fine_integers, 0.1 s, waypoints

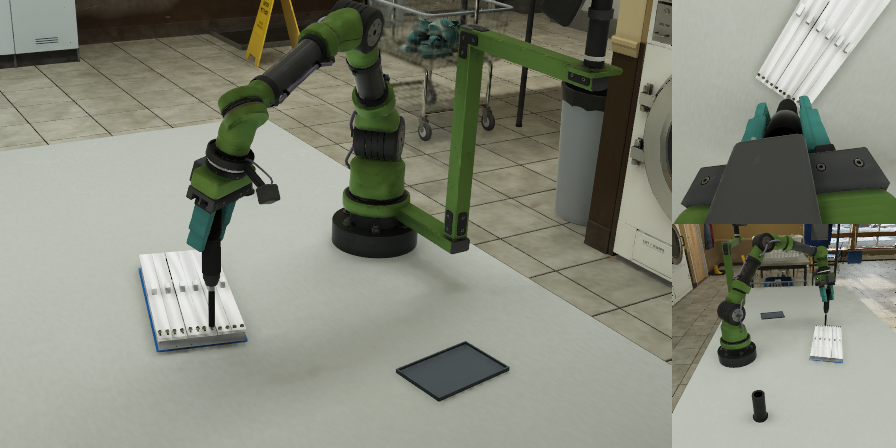R 446 218 946, 17 -26 -95, -86 -50 -2, 37. Camera 950 1445 1538, -47 -79 -40, -87 50 3
44606,21780,94611,25740,-14837,4195,3659

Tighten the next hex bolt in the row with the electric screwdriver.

44417,21576,94034,25629,-14718,4190,0
